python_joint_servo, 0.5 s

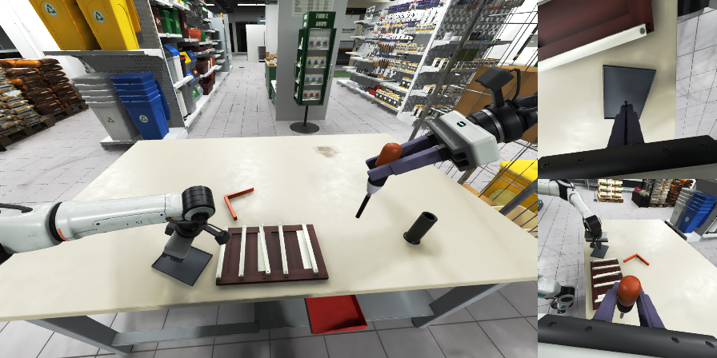R joints 65 76 -43 101 -58 75 -42, 477 -267 301, 30 71 -64, 92 -39 0, 35. L joints 79 33 -98 102 -115 104 -30, 452 245 33, 8 47 -88, -98 17 1, 2. Torso joints 312. Base. Head -4 38. Camera 157 -6 534, 79 -5 -62, -7 -100 0
right.servo_j([1.130, 1.322, -0.755, 1.771, -1.013, 1.310, -0.734])
right.gripper.move(0.035)
left.servo_j([1.386, 0.576, -1.709, 1.776, -2.016, 1.809, -0.519])
left.gripper.move(0.002)
torso.move(0.312)
base.move(0.000, 0.000, 0.000)
head.move(-0.068, 0.662)

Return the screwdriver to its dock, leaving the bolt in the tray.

right.servo_j([1.136, 1.402, -0.708, 1.475, -0.954, 1.499, -0.936])
right.gripper.move(0.000)
left.servo_j([1.421, 0.539, -1.793, 1.756, -2.005, 1.784, -0.482])
left.gripper.move(0.000)
torso.move(0.307)
